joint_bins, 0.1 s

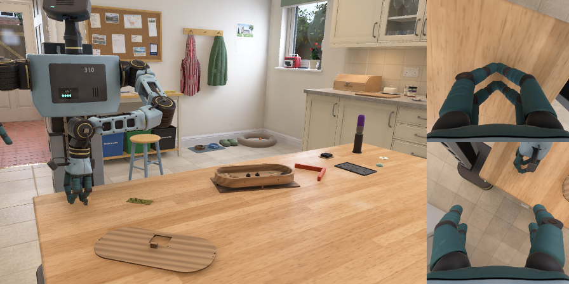R joints 80 74 -69 107 111 -100 7, 404 -291 1000, -17 30 -94, 87 50 0, 112, tips 19 -66 131, 19 66 131, -19 66 131, -19 -66 131. L joints 63 7 -87 88 63 -80 95, 404 -82 791, 3 -14 -99, -97 -25 0, 0, tips 19 2 130, 19 -7 131, -19 -6 130, -19 4 131. Torso joints 667. Base. Camera 1447 -216 1228, -83 50 -25, 51 86 2

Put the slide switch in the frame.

128 128 128 128 128 128 128 255 128 128 128 128 128 128 128 128 128 128 128 128 128 130 128 130 128 127 128 1 128 128 128 128 128 128 128 128 128 128 128 128 128 128 128 128
